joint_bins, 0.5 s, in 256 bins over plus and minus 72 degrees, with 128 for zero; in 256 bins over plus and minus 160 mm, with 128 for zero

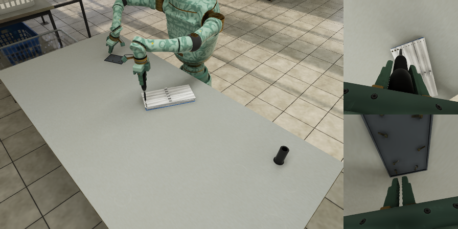R joints 106 63 -113 112 -149 97 -92, 507 -397 49, 19 -37 -91, 89 46 0, 8. L joints 105 22 -82 51 128 -121 9, 667 224 185, 0 0 -100, -87 -49 0, 34. Torso joints 223. Base. Camera 1276 1115 965, -48 -53 -70, -73 68 -1

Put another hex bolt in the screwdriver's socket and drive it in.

123 128 126 127 121 124 132 21 128 128 128 128 128 128 128 57 128 128 128 128
